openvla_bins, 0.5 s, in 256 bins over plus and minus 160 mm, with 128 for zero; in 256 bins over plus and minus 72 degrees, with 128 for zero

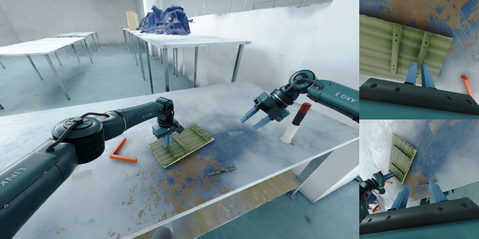R 281 16 543, -52 64 56, 84 51 19, 52. L -60 117 655, 1 82 57, -82 34 -47, 13. Base. Camera 1275, 0 -82 -57

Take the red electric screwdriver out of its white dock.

226 106 139 152 154 111 120 128 133 131 128 128 128 0 128 128 128
